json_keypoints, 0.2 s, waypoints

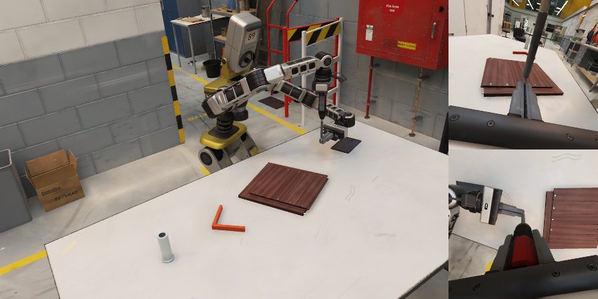R 493 -4 300, 0 0 -100, 27 -96 0, 32. L 493 6 121, -23 -96 -13, -97 23 0, 2. Base. Camera 1095 -1466 982, -55 68 -49, 81 58 -11
{"right": {"points": [492.8, -4.0, 419.6, 485.6, 21.0, 299.6, 499.8, -29.2, 299.6]}, "left": {"points": [521.0, 121.9, 136.5, 482.8, 8.7, 120.5, 504.0, 3.7, 120.5]}, "base": [0.0, 0.0, 0.000]}

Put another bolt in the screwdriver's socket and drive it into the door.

{"right": {"points": [492.9, -4.5, 420.8, 490.2, 5.1, 300.8, 495.6, -14.1, 300.8]}, "left": {"points": [520.9, 121.0, 137.5, 483.6, 7.6, 121.4, 503.0, 3.0, 121.5]}}
